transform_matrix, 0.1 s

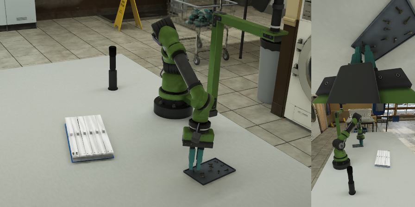R 205 452 793, 9 5 -99, -86 52 -5, 12. Camera 950 1445 1538, -47 -79 -40, -87 50 3
matrix: -0.511 -0.855 0.090 0.205 -0.855 0.516 0.048 0.452 -0.087 -0.052 -0.995 0.793; gripper: 0.012

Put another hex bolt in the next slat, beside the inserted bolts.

matrix: -0.511 -0.855 0.091 0.208 -0.855 0.516 0.050 0.456 -0.090 -0.052 -0.995 0.780
